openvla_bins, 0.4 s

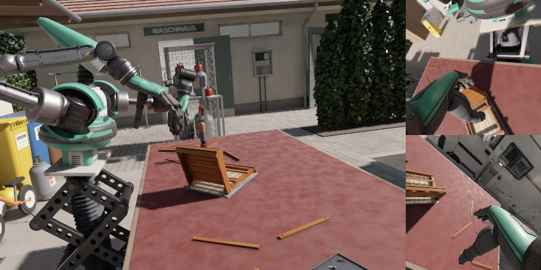R -128 -36 780, 9 97 22, 99 -12 12, 96, tips 15 -12 123, 21 106 124, 4 106 125, -13 107 122, -28 104 102. L -94 -32 1179, 22 89 41, 54 -46 70, 72, tips 15 -3 125, 21 -90 126, 4 -90 125, -12 -91 122, -28 -91 109. Base. Camera 481, -9 -97 -22

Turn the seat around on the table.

128 128 128 128 128 128 255 128 128 128 128 128 128 128 128 128 128 128 128 128 128 128 128 128 128 128 128 128 193 128 128 128 128 128 128 128 128 128 128 128 128 128 128 128 130 61 128
